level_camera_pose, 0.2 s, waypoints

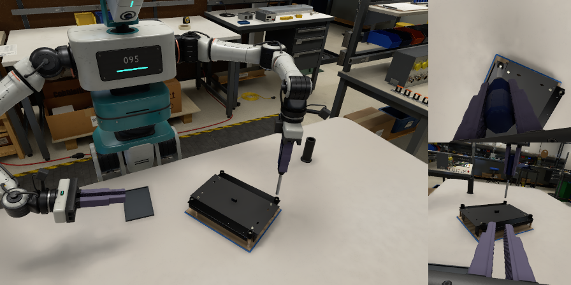R -257 614 614, 95 15 27, 28 0 -96, 14. L 228 572 721, 0 100 0, -8 0 -100, 29. Base. Camera 782, 1 57 82, 100 -2 0
R436654403595515527528500404014 L557643430500600500492500400029 B500500500

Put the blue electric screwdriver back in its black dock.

L557640430500600499492499400000
